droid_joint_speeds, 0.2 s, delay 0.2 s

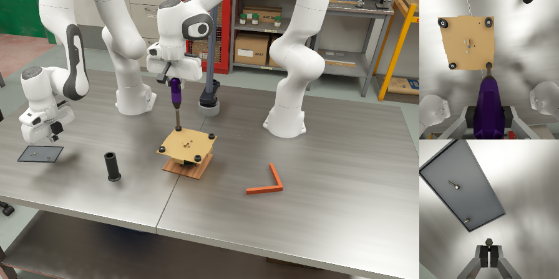R joints -36 11 14 151 -9 18 -85, 459 -506 842, 0 0 -100, -95 33 0, 3. L joints 48 -10 11 135 2 55 49, 307 -50 1058, 0 0 -100, -14 -99 0, 34. Camera 1357 330 1653, -77 -19 -61, -24 97 1

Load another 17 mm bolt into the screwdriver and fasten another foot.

[0.34, -0.19, -0.06, 0.19, 0.10, -0.04, 1.37, 1.00, 0.00, -0.01, 0.00, 0.01, 0.00, 0.00, -0.01, 1.00]
